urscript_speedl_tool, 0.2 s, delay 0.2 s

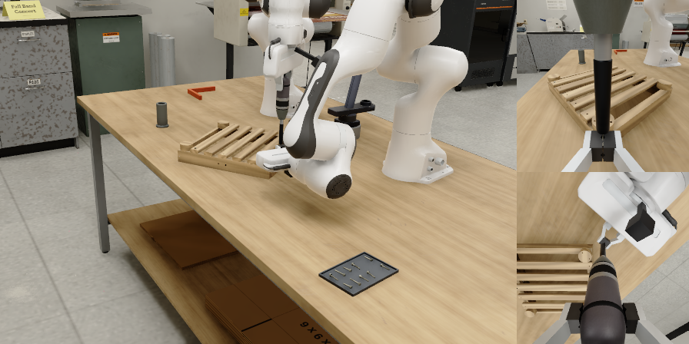R 75 359 1475, 0 100 0, -40 0 -91, 35. L 79 539 1468, -44 0 90, 90 0 44, 1. Camera 658, 1 38 92, 100 -3 0

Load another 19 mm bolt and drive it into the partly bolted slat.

speedl(in_tool([0.000, 0.000, 0.000, 0.00, 0.00, 0.00]), a=5) # right
rq_move(255) # right
speedl(in_tool([-0.002, 0.000, 0.000, 0.00, 0.00, 0.00]), a=5) # left
rq_move(218) # left
